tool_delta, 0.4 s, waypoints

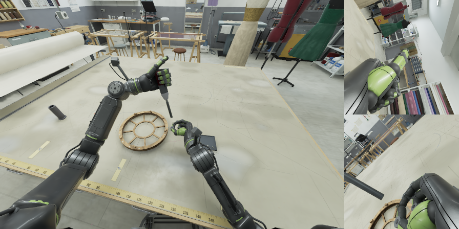R 2 429 358, -81 24 54, 57 11 81, 0, tips 18 41 105, 19 53 107, 7 45 63, -10 43 56, -22 41 51. L 4 190 407, 86 -34 -37, -44 -16 -89, 0, tips 65 -95 79, 23 -33 65, 5 -31 65, -11 -31 66, -29 -45 76. Base. Head 0 45. Camera 1364, 0 71 70, 100 0 0

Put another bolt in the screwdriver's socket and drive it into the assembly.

R517501502489498499501t501505497i501495497m500500500r500499500l500500500 L501500500500499500500t499499500i500497496m500496494r500497495l500500498 B500500500
